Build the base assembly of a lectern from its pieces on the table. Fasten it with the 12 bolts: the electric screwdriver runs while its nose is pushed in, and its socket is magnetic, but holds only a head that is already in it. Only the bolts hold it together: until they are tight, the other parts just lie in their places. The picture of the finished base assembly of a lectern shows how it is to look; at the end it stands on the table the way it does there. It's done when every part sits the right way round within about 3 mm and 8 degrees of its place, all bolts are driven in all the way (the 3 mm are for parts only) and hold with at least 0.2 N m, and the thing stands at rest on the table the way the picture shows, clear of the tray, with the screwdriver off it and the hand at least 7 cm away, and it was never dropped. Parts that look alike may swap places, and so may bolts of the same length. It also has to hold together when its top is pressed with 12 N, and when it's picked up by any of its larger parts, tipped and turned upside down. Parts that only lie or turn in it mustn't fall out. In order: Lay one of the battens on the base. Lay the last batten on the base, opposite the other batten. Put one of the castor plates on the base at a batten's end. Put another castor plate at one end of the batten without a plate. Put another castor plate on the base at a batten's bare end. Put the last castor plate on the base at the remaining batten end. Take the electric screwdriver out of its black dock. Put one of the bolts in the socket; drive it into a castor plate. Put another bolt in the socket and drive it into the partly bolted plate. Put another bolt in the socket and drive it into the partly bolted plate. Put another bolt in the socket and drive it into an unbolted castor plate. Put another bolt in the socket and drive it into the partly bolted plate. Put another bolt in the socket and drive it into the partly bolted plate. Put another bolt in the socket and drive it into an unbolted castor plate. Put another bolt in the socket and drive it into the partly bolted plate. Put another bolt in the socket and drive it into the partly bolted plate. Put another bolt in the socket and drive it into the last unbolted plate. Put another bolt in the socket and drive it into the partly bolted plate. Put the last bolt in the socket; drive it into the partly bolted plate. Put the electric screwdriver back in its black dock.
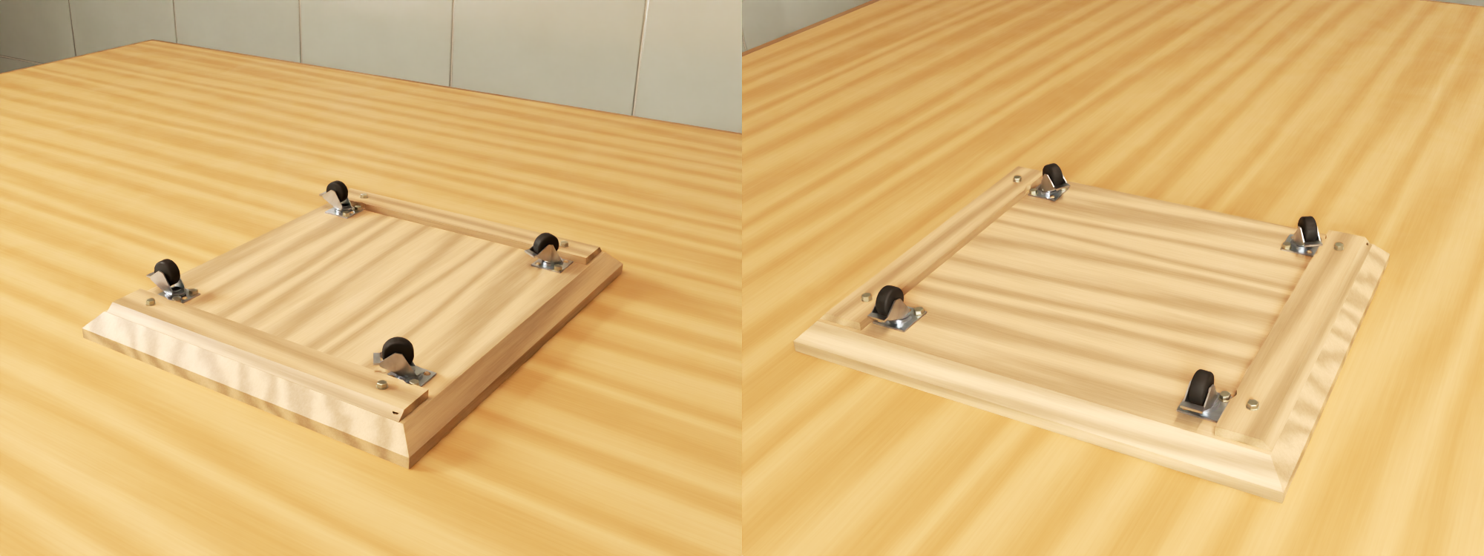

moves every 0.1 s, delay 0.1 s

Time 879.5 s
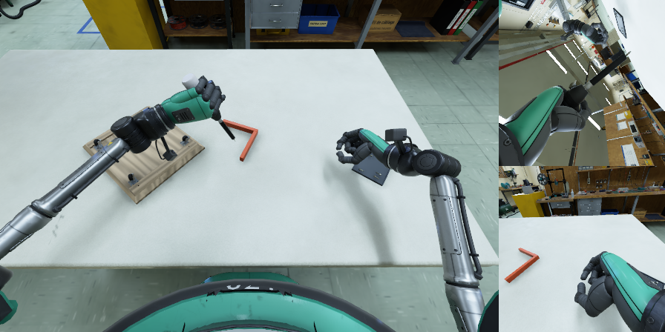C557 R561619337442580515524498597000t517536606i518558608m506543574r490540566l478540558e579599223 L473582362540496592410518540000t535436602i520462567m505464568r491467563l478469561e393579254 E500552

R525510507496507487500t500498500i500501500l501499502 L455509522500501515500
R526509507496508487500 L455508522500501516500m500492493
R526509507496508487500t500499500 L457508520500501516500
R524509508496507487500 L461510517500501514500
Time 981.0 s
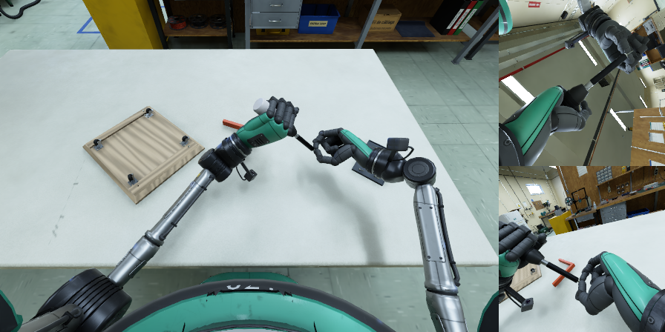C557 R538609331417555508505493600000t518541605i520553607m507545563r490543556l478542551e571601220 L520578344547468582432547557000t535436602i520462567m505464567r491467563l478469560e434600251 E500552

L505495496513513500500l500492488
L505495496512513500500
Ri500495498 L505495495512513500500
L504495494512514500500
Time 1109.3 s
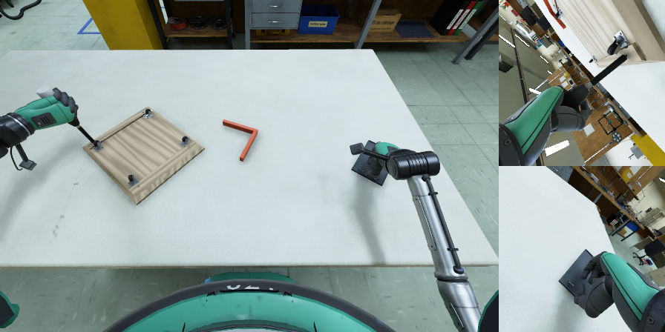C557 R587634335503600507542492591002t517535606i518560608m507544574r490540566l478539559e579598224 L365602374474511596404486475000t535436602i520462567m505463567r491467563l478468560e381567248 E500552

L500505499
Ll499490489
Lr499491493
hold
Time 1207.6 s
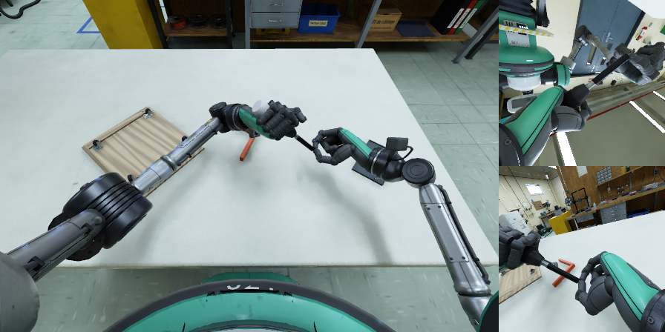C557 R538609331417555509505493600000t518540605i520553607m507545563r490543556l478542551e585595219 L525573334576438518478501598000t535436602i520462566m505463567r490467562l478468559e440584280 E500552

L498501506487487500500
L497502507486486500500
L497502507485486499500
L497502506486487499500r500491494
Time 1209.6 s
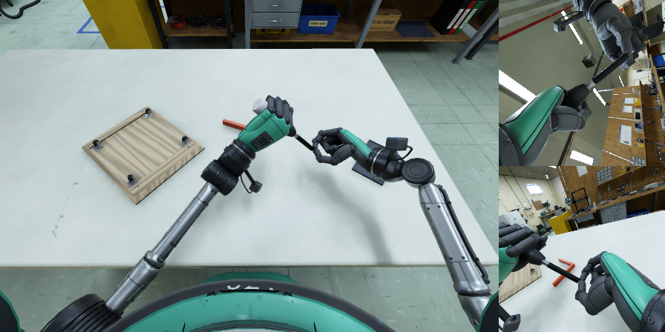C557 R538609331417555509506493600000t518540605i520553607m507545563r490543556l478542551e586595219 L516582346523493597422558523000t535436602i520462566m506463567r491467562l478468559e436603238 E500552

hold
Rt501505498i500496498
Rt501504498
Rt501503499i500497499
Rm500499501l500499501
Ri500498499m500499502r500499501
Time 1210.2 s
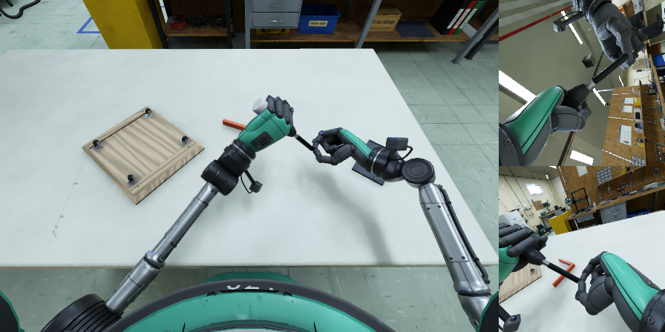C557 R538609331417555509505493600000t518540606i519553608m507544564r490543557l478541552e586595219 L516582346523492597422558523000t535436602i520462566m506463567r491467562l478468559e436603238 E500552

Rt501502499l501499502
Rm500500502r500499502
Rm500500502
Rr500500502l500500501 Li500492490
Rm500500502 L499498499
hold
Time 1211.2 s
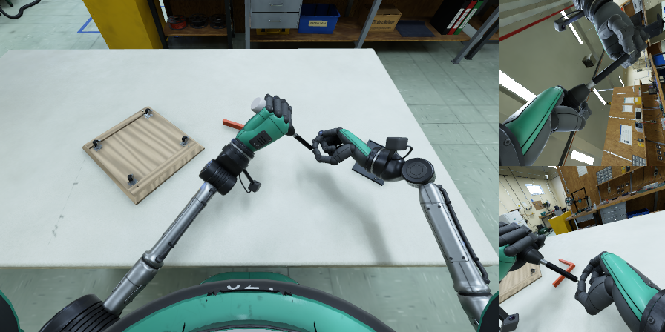C557 R538609331417555509505492600000t519540606i519553608m507544567r490541560l478540554e586595219 L515580346524490596422558526000t535436602i520462566m506463567r491467562l478468559e434603238 E500552

L498492499509509500500m499492495
L499491499509510500500
R500500500t499501499 L499493499507507500500
hold
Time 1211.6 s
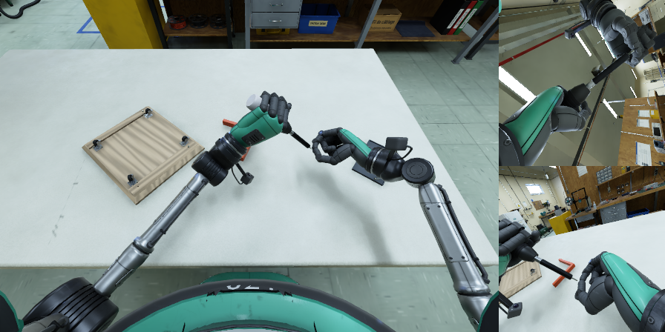C557 R538609331417555509505493600000t518541606i519552607m507544567r490541560l478540554e586595219 L515577345536478591427554542000t535436602i520462566m505463567r491467562l478468559e429601244 E500552

L500499500499499500500r500491494
Rt500501500
L500499499499500500500
hold
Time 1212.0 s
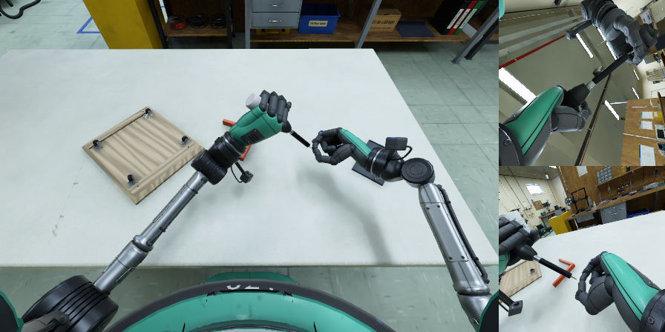C557 R538609331417555509505493600000t518541606i519552607m507544567r490541560l478540554e586595219 L514577345535478591427554541000t535436602i520462566m505463567r491467562l478468559e429601244 E500552

hold
Ll499490489
Lr498492494
hold
hold
hold
Lm500492495
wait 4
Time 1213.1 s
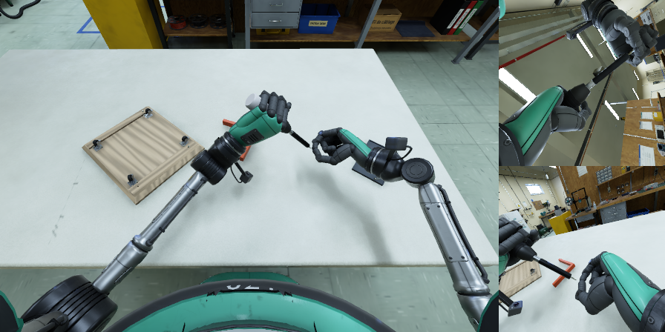C557 R538609331417555509505493600000t518541606i519552607m507544567r490541560l478540554e586595219 L514577345536478591427554542000t535436602i520462566m505463567r491467562l478468559e429601244 E500552

hold
hold
hold
Lr500491493
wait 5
Ll500490489
Lr498491494
L499498500
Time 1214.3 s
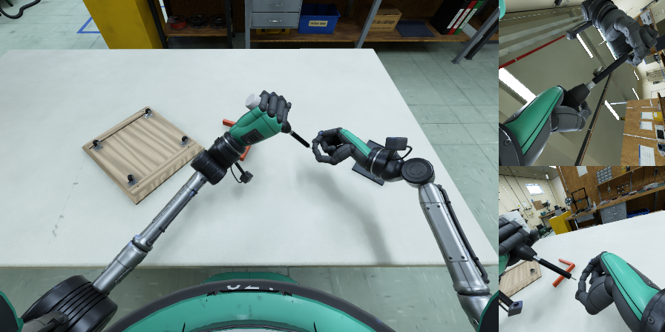C557 R538609331417555509505493600000t518541606i519552607m507544567r490541560l478540554e586595219 L514577345536478591427554542000t535436602i520462566m505463567r491467562l478468559e429601244 E500552

R501500500 L497496500
R502501500 L494494500
R503502500 L492491500
R503503499 L484490499499499502500m500492494
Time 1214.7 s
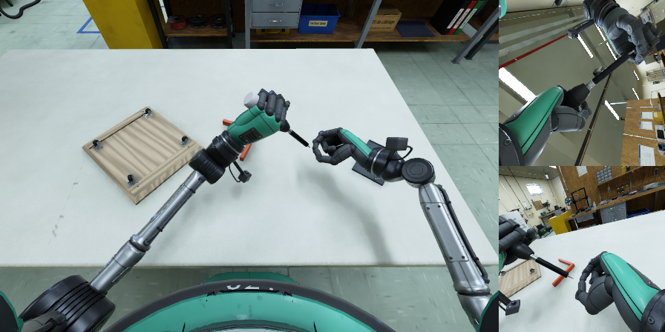C557 R538609331417555509505493600000t518541606i519552607m507544567r490541560l478540554e586595219 L513575345536479591427554541000t535436602i520462566m505463567r490467562l478468559e427600244 E500552

R504504499 L472491497498497504500
R507504499500500498500 L461496495497494506500
R512505499500499495500 L454501494497492508500
R517507499501499492500m500499501l501500501 L451505493497491510500
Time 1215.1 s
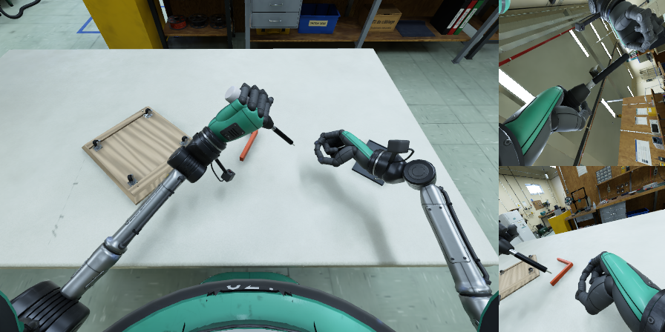C557 R541611331418557508505492600000t518541606i519552607m507544567r490541560l478540554e587594219 L499573344531484594421549535000t535436602i520462566m506463567r490467562l478468559e413597239 E500552

R519507499501498490500t500499500i500501500m500499503r500500502l501500502 L450507494496491510500
R519507498501498489500t500497500i500504500m500499504l500500502 L450508495496491510500r499492493
R520506499501498489500t499496501i499505501m499499504 L450507495496490510500
R520507499501498489500i499504501m499499503r500500502l500500502 L449506495496490510500l499490489
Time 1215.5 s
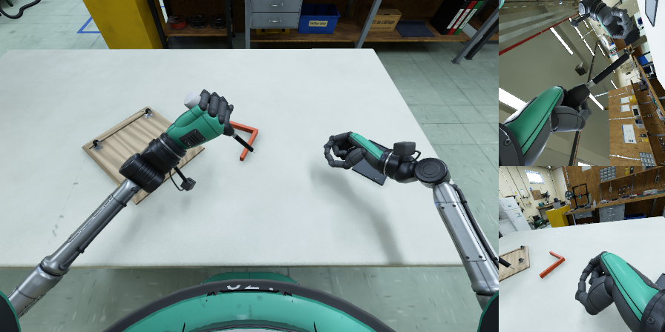C557 R550615330427568507501491600000t518539606i519554607m507543571r490541562l479540556e592591219 L477576341521492597410538522000t535436602i520462566m506463567r490467562l478468559e398589228 E500552

R520507499501498490500t500498500m500500502 L450506495496490510500
R520507499501499490500t500498500i500502500m500501502r500500502l500500502 L451507496496490510500
R520507499501499489500r500500502 L451507496496490510500
R520507499501498489500t500498500i500502500 L449507497496490511500
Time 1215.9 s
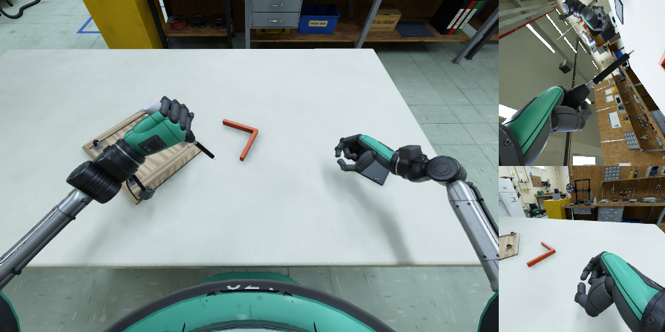C557 R559619330438578507497489599000t517536606i518558608m506543574r490541564l479540558e596588219 L455580340508500600403524508000t535436602i520462566m506463567r490467562l478468559e388578218 E500552

R520507499500498489500r500499502l500499501 L448506497496490511500
R520507498500498489500 L448505497496490510500m500492495r500491494
R520507498501498489500 L449506496496490510500
R520508499501499490500 L450507496496490510500
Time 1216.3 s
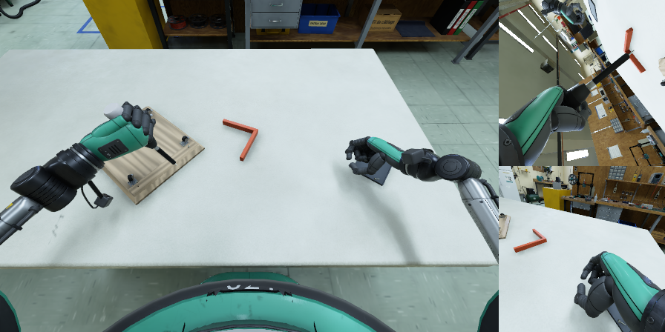C557 R568622329452587506492489599001t517535606i518559608m506543574r490540566l478539560e600585219 L433582338494505600401509494000t535436602i520462566m506463567r491467562l478468559e382567210 E500552

R520508499501499490500 L449508495496489510500
R519507499501498489500 L450509494496490510500
R519507499501498489500 L454511495496491510500r499491494
R519507498501498489500 L465513498497493507500
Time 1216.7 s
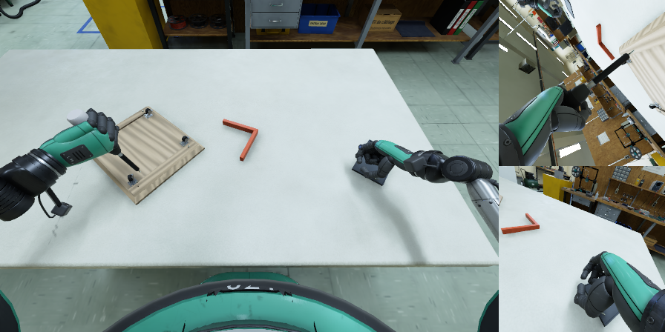C557 R577626329466594506488489599001t517535606i518559608m506543574r490540566l478539560e603583219 L412586336480509598402494481000t535436602i520461566m506463567r491467562l478468559e380559204 E500552

R520508498501499489500 L481516500498495504500
R520508498501499489500 L493517501
R520509498500498490500 L498515501r498491494
R520508499500498490500 L500512501
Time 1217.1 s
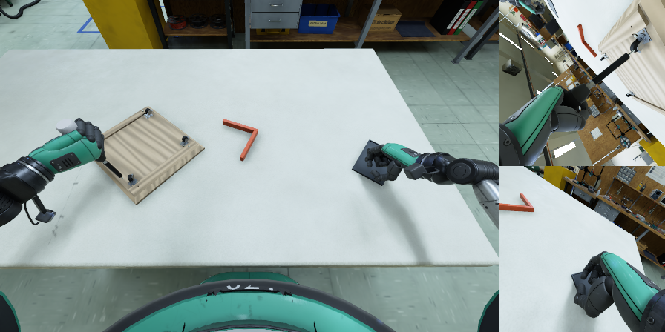C557 R586630328481598507484490598001t517535606i518559608m506543574r490540566l478539560e605580218 L405593336474509596404488476000t535436602i520461566m506463567r491467562l478468559e382562204 E500552

R519508499501498489500 L501509501
R517507499501498490500 L500506500
R514505499501499492500 L500504499m499492495
R509503499501500495500 L500502500
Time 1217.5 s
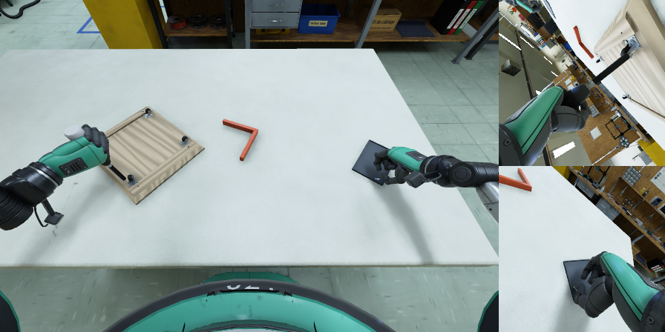C557 R595633328495600507480492598001t517535606i518559608m506543574r490540566l478539560e607579218 L405597336474509596404488475000t535436602i520461566m506463567r490467562l478468559e383564204 E500552

R504501499
hold
hold
hold
hold
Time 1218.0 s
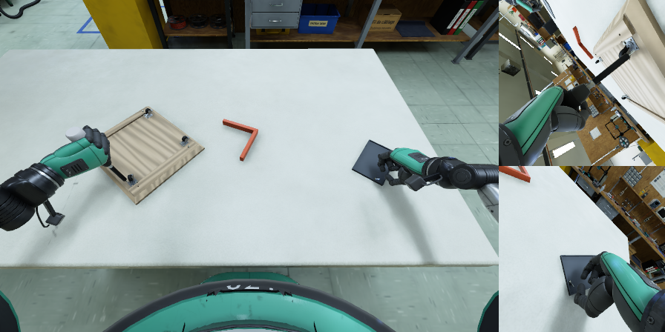C557 R596634328498600508480492598001t517535606i518559608m506543574r490540566l478539560e607579217 L405597336474509596404488475000t535436602i520461566m505463567r490467562l478468559e383565204 E500552

hold
hold
Lr499492494l500490488
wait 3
Lm500492495
Li501493490
Lr500491494
hold
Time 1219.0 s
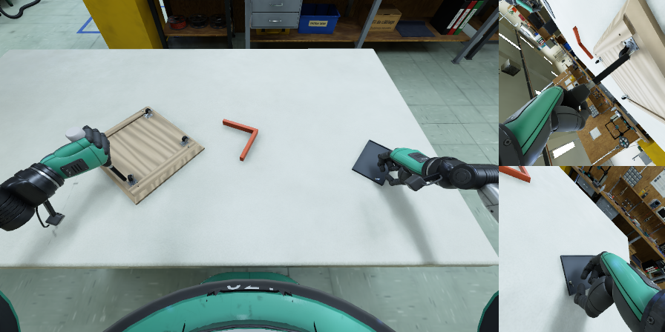C557 R596634328498600508480492598001t517535606i518559608m506543574r490540566l478539560e607579217 L405597336474509596404488475000t535436602i520462566m505463567r491467562l478468559e383565204 E500552

hold
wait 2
L500500499l499490489
hold
L500501499r498492494
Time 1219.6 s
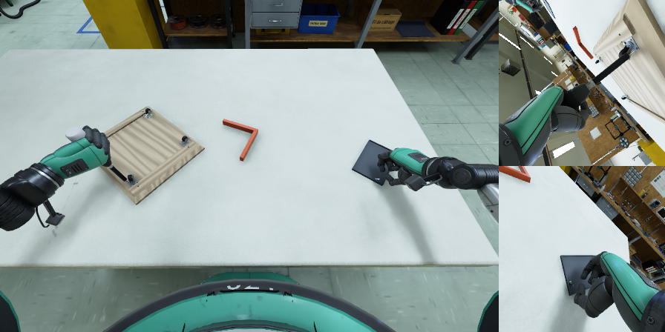C557 R596634328498600508480492598001t517535606i518559608m506543574r490540566l478539560e607579217 L405597336474509596404488475000t535436602i520462566m505463567r491467562l478468559e383565204 E500552

hold
L500501500
hold
L500500499
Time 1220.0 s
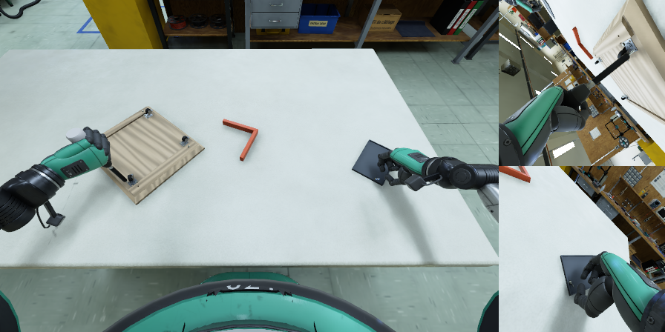C557 R596634328498600508480492598001t517535606i518559608m506543574r490540566l478539560e607579217 L405598336474509596404488475000t535436602i520462566m505463567r490467562l478468559e384565204 E500552

L501500499i500492490
L501501500
L501501501
hold
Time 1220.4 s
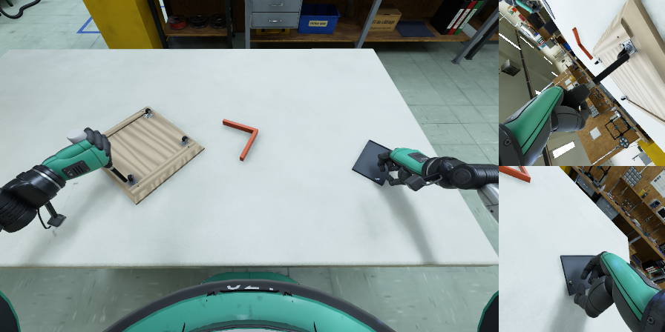C557 R596634328498600508480492598001t517535606i518559608m506543574r490540566l478539560e607579217 L405599336474509596404488475000t535436602i520461566m505463567r490467562l478468559e384566204 E500552

L500500501
L499500500
L498501499l500490489
hold
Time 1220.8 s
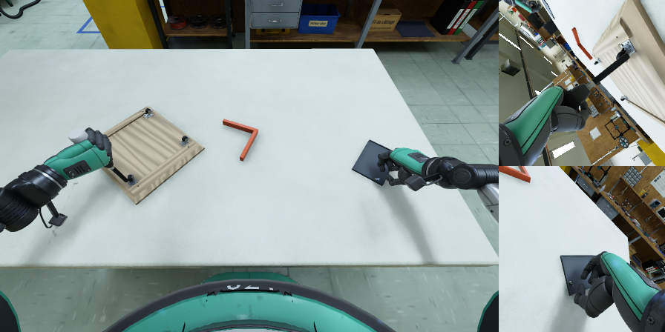C557 R596634328498600508480492598001t517535606i518559608m506543574r490540566l478539560e607579217 L405599336474509596404488475000t535436602i520461566m505463567r490467562l478468559e384566204 E500552

L499501498r500491494
L501501498
hold
L502501500
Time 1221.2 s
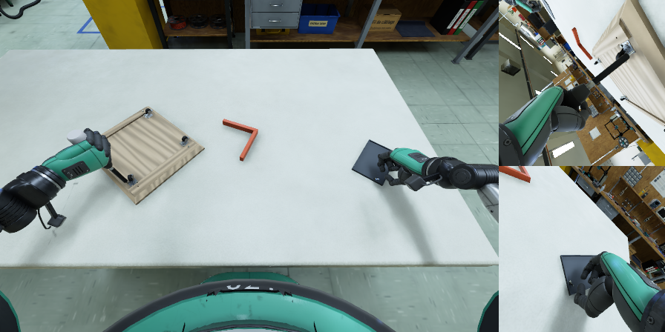C557 R596634328498600508480492598001t517535606i518559608m506543574r490540566l478539560e607579217 L405599336474510596404488475000t535436602i520461566m505463567r491467562l478468559e384566204 E500552

L501500501
L500500502
hold
L499500500r499491494
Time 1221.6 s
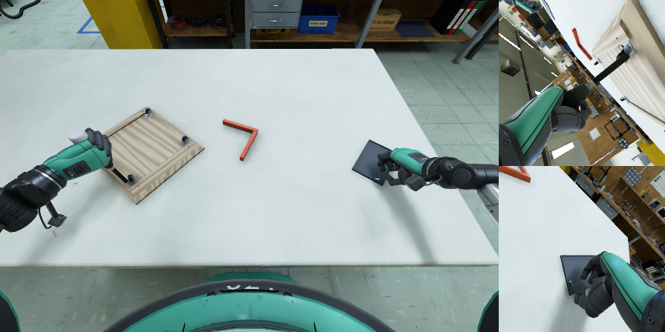C557 R596634328498600508480492598001t517535606i518559608m506543574r490540566l478539560e607579217 L405599336474510596404488476000t535436602i520461566m505463567r491467562l478468559e383565205 E500552

L499499499
hold
Lm500492495r498492494
L500500500
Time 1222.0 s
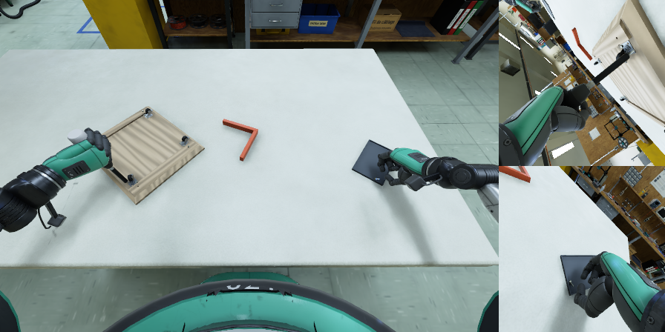C557 R596634328498600508480492598001t517535606i518559608m506543574r490540566l478539560e607579217 L405599336474510596404488475000t535436602i520461566m505463567r491467562l478468559e384565204 E500552

hold
Ll499490489
hold
hold
hold
hold
Lr499491494
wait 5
L500499500
L501497499
L501495499
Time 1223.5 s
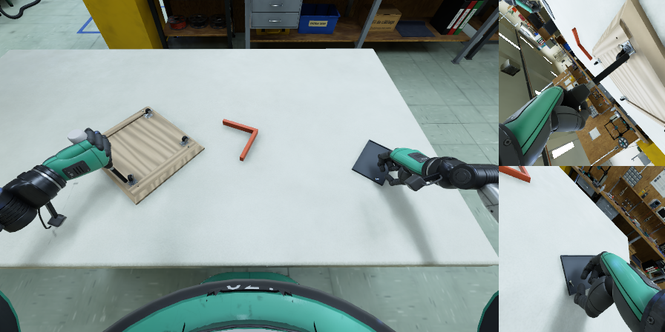C557 R596634328498600508480492598001t517535606i518559608m506543574r490540566l478539560e607579217 L405599336474510596404488475000t535436602i520461566m506463567r490467562l478468559e384565204 E500552

hold
Lr500491494
hold
hold
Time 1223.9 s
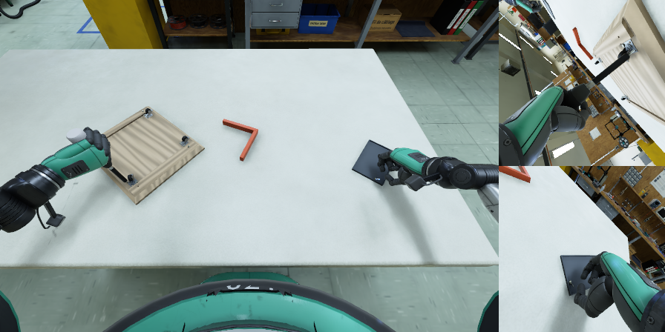C557 R596634328498600508480492598001t517535606i518559608m506543574r490540566l478539560e607579217 L405598336474509596404488475000t535436602i520461566m506463567r491466562l478468559e384565204 E500552

Ll500490489
hold
L500500501
Lr498492494
L501501501
L501501500
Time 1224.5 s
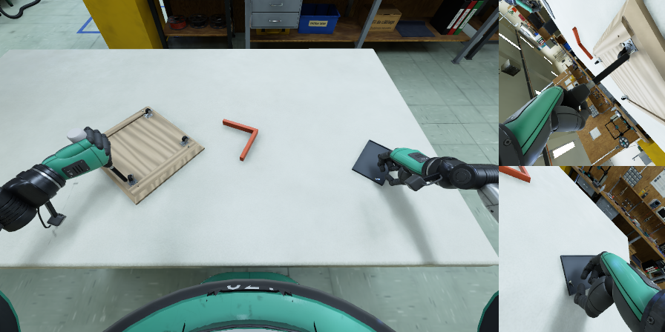C557 R596634328498600508480492598001t517535606i518559608m506543574r490540566l478539560e607579217 L405598336474509596404488475000t535436602i520461566m506463567r491467562l478468559e384565204 E500552

hold
L500500499
hold
L500501499
L500501500
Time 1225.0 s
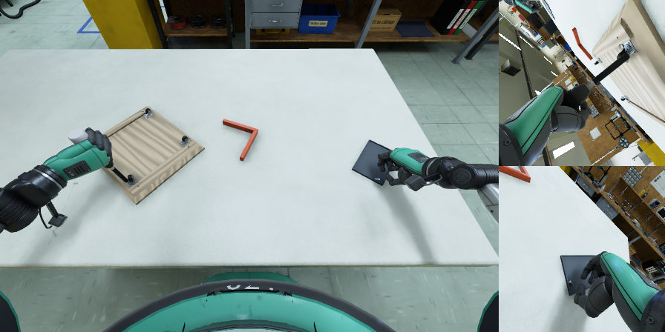C557 R596634328498600508480492598001t517535606i518559608m506543574r490540566l478539560e607579217 L405599336474509596404488475000t535436602i520461566m506463567r490467562l478468559e384566204 E500552

L501501501l499490489
hold
L500500501
L498500501
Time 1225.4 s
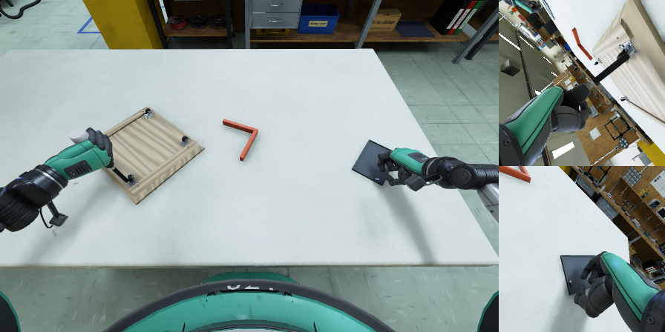C557 R596634328498600508480492598001t517535606i518559608m506543574r490540566l478539560e607579217 L405599336474510596404488476000t535436602i520461566m506463567r490467562l478468559e383565205 E500552

L498500500
L498500498m499492494r500491494
L499500497
L501500498
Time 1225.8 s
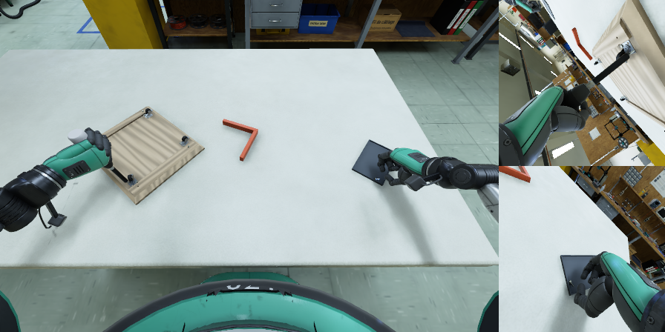C557 R596634328498600508480492598001t517535606i518559608m506543574r490540566l478539560e607579217 L404599336474510596404488475000t535436602i520461566m505463566r491467562l478468559e384565204 E500552

L502500500
L502499501m500492495
L502499502
L501500502
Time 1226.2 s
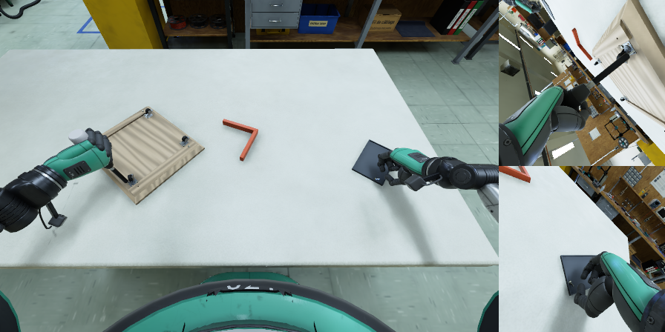C557 R596634328498600508480492598001t517535606i518559608m506543574r490540566l478539560e607579217 L405599336474510596404488476000t535436602i520461566m505463567r491467562l478468559e384565205 E500552

L499500502
L498500500r498491494
L498499499
hold
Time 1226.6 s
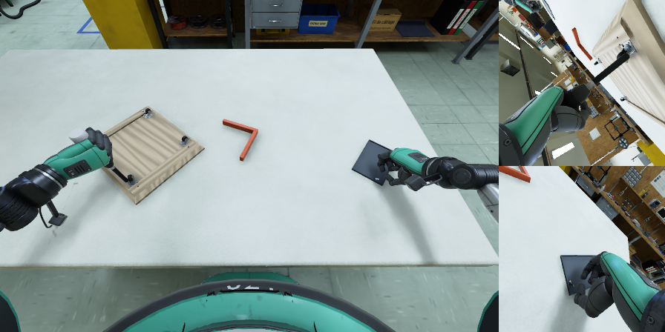C557 R596634328498600508480492598001t517535606i518559608m506543574r490540566l478539560e607579217 L405599336474510596404488475000t535436602i520461566m505463567r490467562l478468559e383565205 E500552

L500500499
L501500500
hold
hold
